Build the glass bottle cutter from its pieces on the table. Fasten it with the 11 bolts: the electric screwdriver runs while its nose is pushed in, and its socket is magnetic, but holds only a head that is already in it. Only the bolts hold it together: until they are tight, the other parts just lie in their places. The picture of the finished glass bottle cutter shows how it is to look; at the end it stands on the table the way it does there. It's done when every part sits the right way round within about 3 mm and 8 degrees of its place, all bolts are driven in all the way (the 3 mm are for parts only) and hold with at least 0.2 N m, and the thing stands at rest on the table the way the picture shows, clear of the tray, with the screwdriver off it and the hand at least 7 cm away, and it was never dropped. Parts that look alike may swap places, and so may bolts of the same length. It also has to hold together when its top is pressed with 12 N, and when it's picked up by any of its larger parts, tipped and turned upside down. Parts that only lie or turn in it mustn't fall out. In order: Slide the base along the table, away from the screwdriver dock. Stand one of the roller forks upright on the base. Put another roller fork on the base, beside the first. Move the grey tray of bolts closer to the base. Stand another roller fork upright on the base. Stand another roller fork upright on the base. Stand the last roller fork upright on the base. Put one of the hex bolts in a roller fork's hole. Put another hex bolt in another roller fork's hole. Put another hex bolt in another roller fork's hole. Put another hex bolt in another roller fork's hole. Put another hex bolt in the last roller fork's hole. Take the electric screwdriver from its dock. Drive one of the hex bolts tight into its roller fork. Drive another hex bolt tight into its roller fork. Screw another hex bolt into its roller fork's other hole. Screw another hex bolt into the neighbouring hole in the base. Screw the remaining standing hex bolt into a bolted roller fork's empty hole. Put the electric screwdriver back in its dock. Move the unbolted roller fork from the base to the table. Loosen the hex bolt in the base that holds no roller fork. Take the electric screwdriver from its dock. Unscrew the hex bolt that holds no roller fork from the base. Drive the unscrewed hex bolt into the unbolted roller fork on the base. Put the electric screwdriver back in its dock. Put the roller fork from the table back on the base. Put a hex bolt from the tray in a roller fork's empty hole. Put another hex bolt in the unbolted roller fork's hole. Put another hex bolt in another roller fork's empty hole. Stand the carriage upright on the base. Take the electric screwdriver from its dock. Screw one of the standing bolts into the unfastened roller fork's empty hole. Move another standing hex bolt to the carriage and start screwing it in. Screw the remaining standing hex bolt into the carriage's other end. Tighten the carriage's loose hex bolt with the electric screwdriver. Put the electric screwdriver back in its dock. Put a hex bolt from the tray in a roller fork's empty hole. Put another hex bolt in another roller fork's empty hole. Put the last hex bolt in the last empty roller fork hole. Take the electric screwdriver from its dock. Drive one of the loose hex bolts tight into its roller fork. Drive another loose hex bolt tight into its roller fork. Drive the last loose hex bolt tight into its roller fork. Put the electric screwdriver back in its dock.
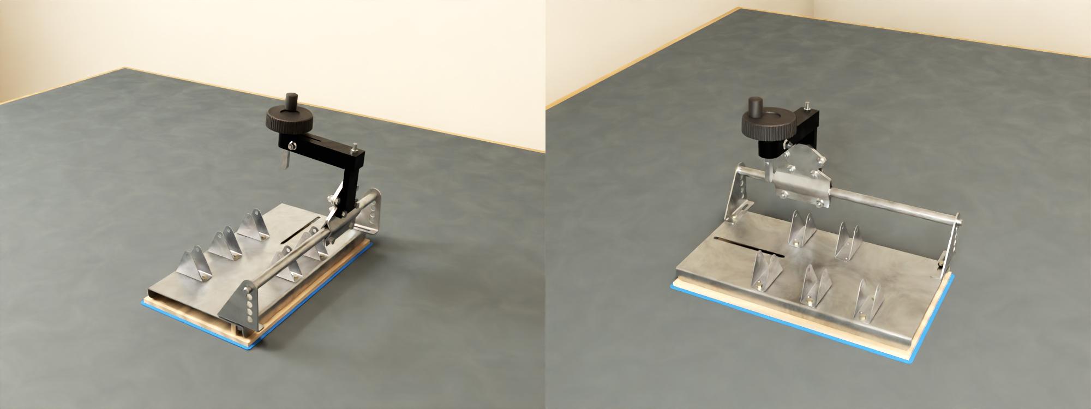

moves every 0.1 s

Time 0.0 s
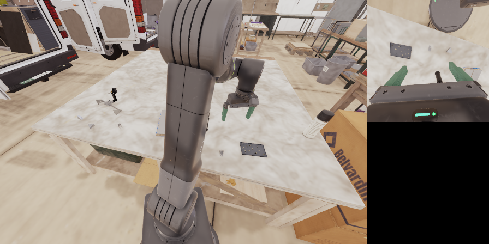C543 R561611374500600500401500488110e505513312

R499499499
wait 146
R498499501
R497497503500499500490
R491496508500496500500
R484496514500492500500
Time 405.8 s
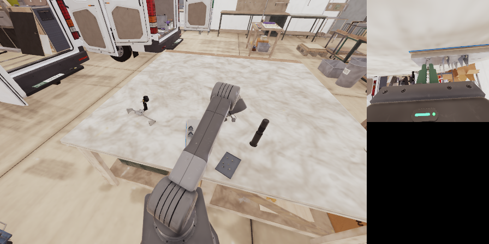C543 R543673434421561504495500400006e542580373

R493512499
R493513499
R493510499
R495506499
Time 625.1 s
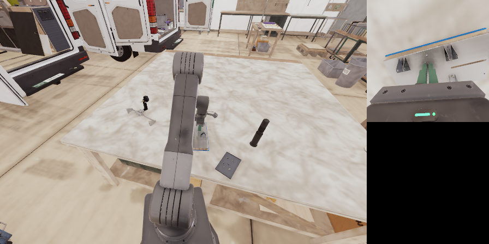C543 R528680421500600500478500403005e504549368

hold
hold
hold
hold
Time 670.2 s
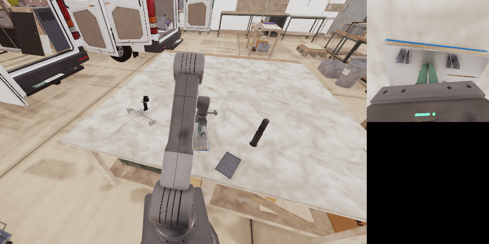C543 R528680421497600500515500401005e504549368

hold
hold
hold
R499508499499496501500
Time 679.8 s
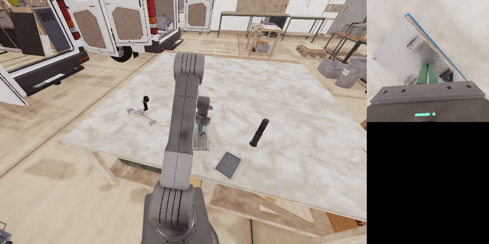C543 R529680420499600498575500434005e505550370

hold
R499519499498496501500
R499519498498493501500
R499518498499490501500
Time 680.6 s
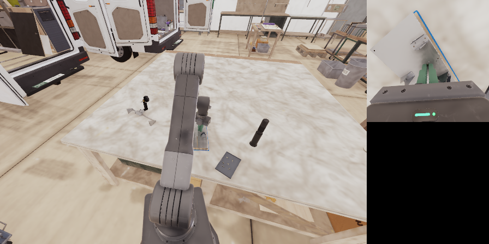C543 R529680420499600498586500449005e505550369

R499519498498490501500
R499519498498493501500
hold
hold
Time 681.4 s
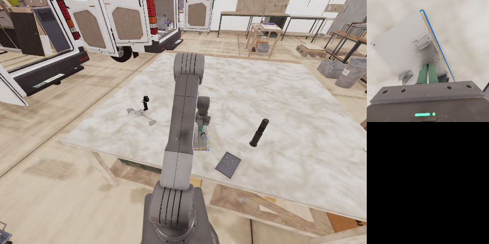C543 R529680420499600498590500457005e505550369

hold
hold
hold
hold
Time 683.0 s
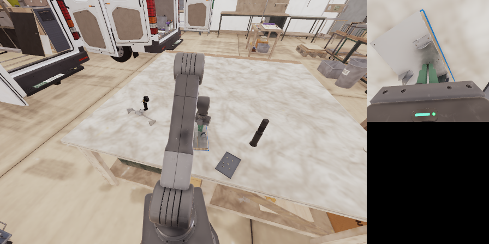C543 R529680420499600498590500457005e505550369

hold
hold
hold
hold
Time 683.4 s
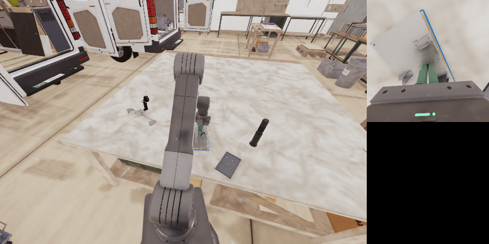C543 R529680420499600498590500457005e505550369

hold
hold
hold
hold
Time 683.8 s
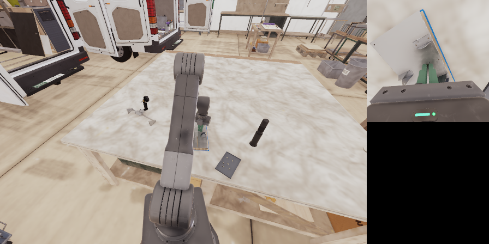C543 R529680420499600498590500457005e505550369

hold
hold
hold
hold
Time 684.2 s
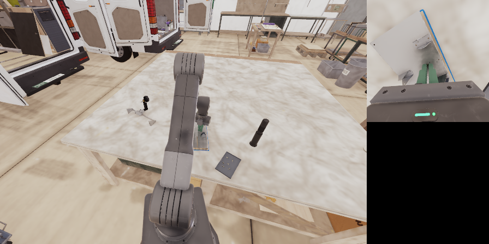C543 R529680420499600498590500457005e505550369

hold
hold
hold
hold
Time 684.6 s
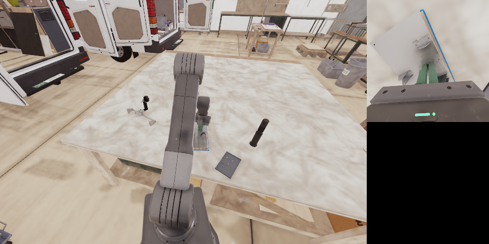C543 R529680420499600498590500457005e505550369

hold
hold
hold
hold
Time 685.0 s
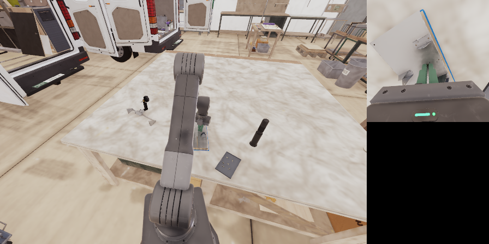C543 R529680420499600498590500457005e505550369

hold
hold
hold
hold
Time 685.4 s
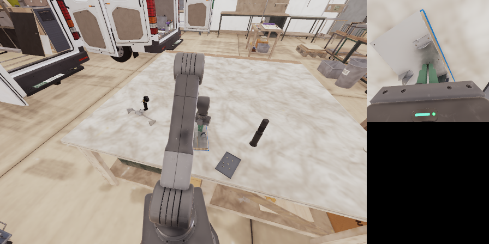C543 R529680420499600498590500457005e505550369

hold
hold
hold
hold
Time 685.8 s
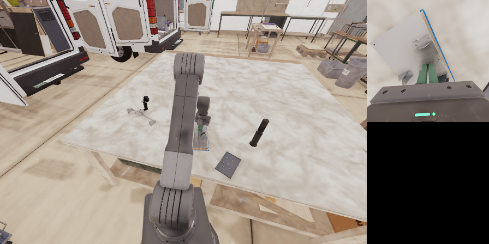C543 R529680420499600498590500457005e505550369

hold
hold
hold
hold
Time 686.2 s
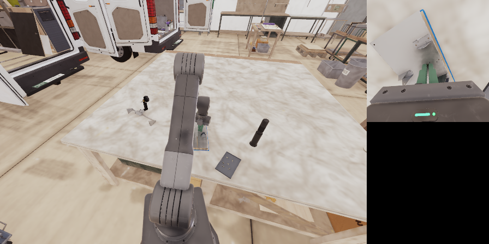C543 R529680420499600498590500457005e505550369

hold
hold
hold
hold
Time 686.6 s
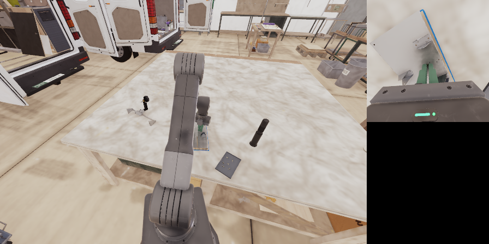C543 R529680420499600498590500457005e505550369

hold
hold
hold
hold
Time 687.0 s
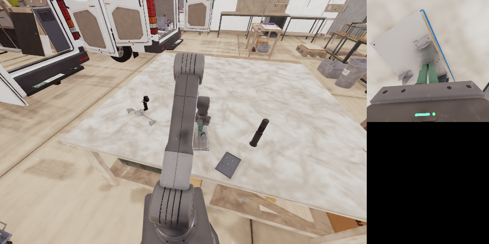C543 R529680420499600498590500457005e505550369

hold
hold
hold
hold
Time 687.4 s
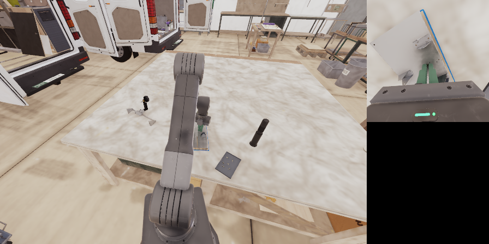C543 R529680420499600498590500457005e505550369

R498518498
R498511498
R498502498499499501514
R498499498499499501508
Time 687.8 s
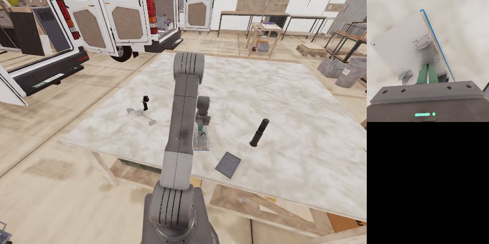C543 R531682420499600498591500458005e507551369

hold
hold
R499499498499500500500
R499497499
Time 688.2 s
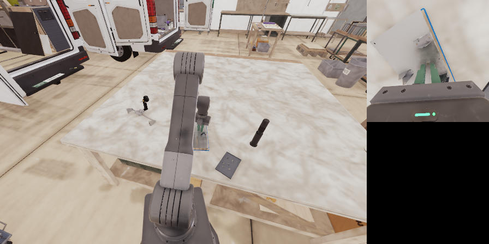C543 R529680418499600497591500458013e504549368

R499494499
R499495499
hold
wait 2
R500499499
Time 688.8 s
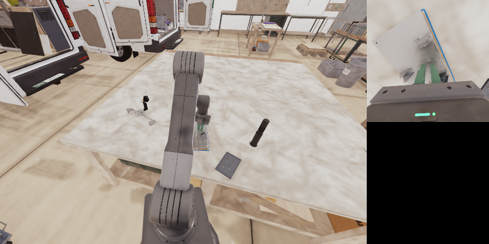C543 R528678418499600497591499458013e504548367

hold
hold
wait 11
R499500499500504500500
R498500500500515500500
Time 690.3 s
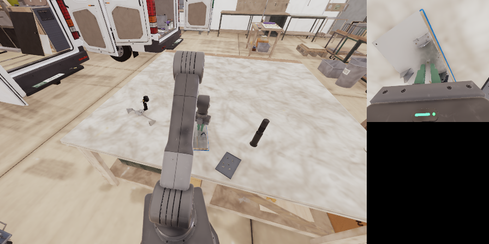C543 R528678418499600497590499456013e504548367

R498500500500528500487
R498499501500542500500
R498499502500552500500
R498499503500556500500
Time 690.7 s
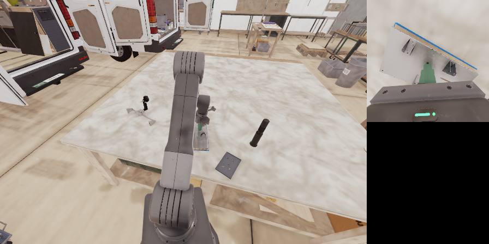C543 R528678419497600498542500409000e504548367

R498499502500557500500
R499499502500557500500
R500499502500557499500
R502500502500556499500
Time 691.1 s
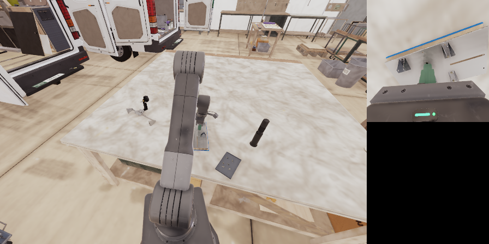C543 R528678421497600501461500408000e504548367

R504500500499556499500
R505501498498555498500
R505501498498555498500
R502501498499555499500
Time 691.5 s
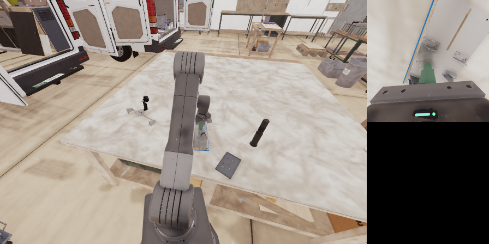C543 R530679420500600500410500456000e504548367

R501500498499552500500
R499500499500541500500
R499500499500528500500
R499500499500513500500
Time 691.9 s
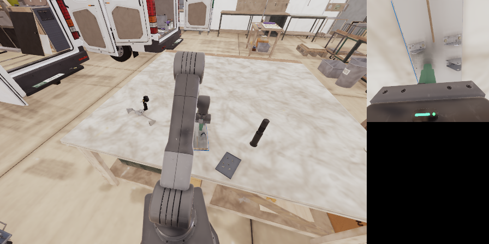C543 R530679420500600500402500518000e504549367

R500499499500504500500
hold
hold
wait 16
R499501499
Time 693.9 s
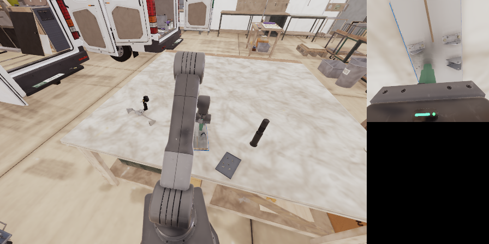C543 R530679420500600500402500519000e504549367

R499503499
R500506499
R500508499
R500511499
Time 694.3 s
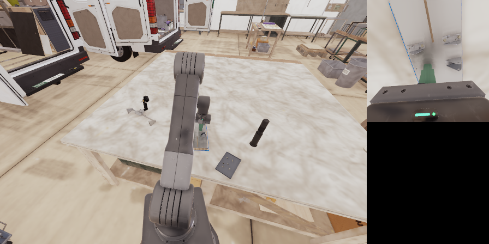C543 R530680421500600500402500519000e505549368

R500514499
R500516499
R500517499
R500518499
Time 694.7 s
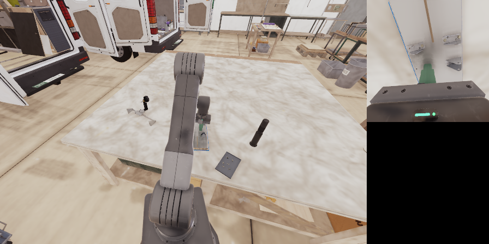C543 R530680421500600501402500519000e505549369

hold
hold
R500519499
hold
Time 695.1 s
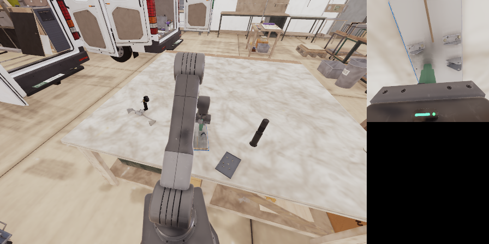C543 R530680421500600501402500519000e505549369

hold
hold
hold
R500519499499497500500
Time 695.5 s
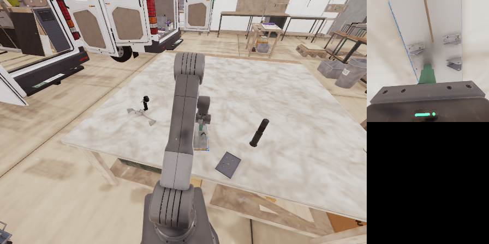C543 R530680421500600501402500519000e505549369

R500519499499492500500
R500519499499487500500
R500519499499486500500
R500519499500485500500
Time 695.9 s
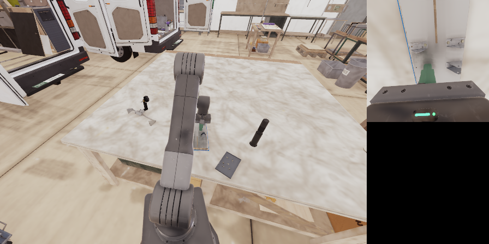C543 R530680422500600500400500504000e505549369

R500520499500485500500
R500520499499485500500
R500520499499485500500
R500519499499485500500
